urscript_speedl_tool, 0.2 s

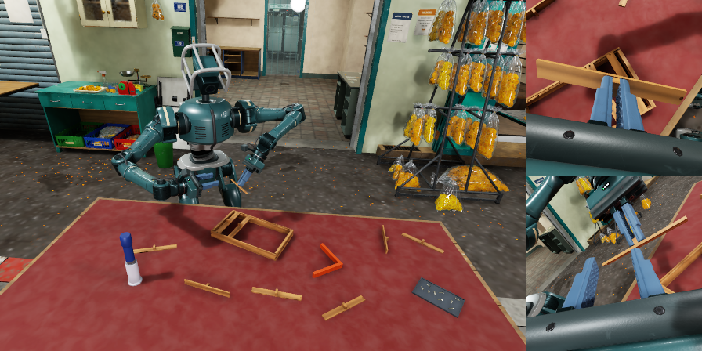R -185 604 1101, 81 8 59, 55 27 -79, 40. L -74 642 1145, -52 76 -38, -38 19 90, 7. Base. Camera 1625, 1 47 88, 100 -3 0

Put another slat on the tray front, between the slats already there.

speedl(in_tool([-0.029, -0.103, -0.072, -0.23, -1.12, -0.53]), a=5) # right
rq_move(163) # right
speedl(in_tool([-0.031, 0.008, 0.068, -0.07, -0.36, -1.21]), a=5) # left
rq_move(255) # left
set_base([0.000, 0.000, 0.00])
